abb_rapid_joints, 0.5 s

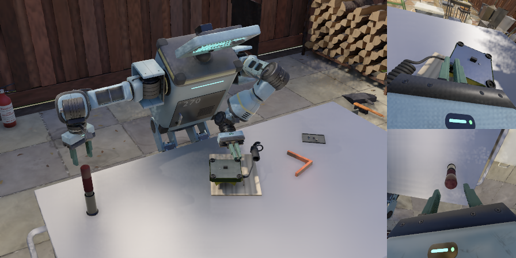R joints 111 88 -56 81 86 -114 -33, 381 -652 265, 0 1 -100, 42 -91 -1, 56. L joints 136 -4 -134 126 -163 93 143, 472 -23 117, 91 -24 -33, -24 -97 3, 11. Torso joints 367. Base. Camera 1717 -903 1170, -75 40 -52, 48 88 0
T_ROB_R: MoveAbsJ [111.0,88.4,-56.4,81.2,86.1,-114.2,-33.0], vmax, fine, tool0;
T_ROB_R: g_MoveTo 56.1;
T_ROB_L: MoveAbsJ [136.4,-4.2,-134.1,126.4,-163.5,92.5,142.5], vmax, fine, tool0;
T_ROB_L: g_MoveTo 10.8;
Set_torso [366.9];
Set_base [0.0,0.0,0.0];

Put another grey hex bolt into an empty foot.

T_ROB_L: MoveAbsJ [136.2,-4.1,-134.1,126.4,-163.8,92.6,142.8], vmax, fine, tool0;
T_ROB_L: g_MoveTo 25.8;
Set_base [0.1,0.0,0.0];
